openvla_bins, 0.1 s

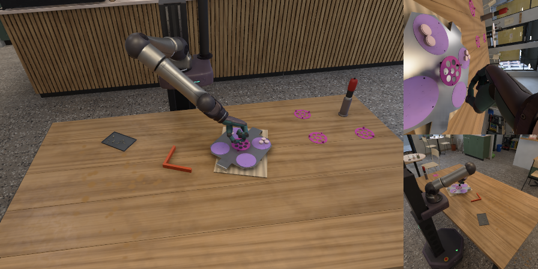R 169 39 1211, 25 96 10, 93 -27 27, 0, tips 17 39 106, 19 51 108, 6 43 72, -9 40 64, -21 39 58. Base. Camera 877, -4 -78 -62

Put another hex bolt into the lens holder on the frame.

128 128 128 125 129 127 0 128 128 128 128 128 128 128 128 128 128 128 128 128 128 128 128 128 128
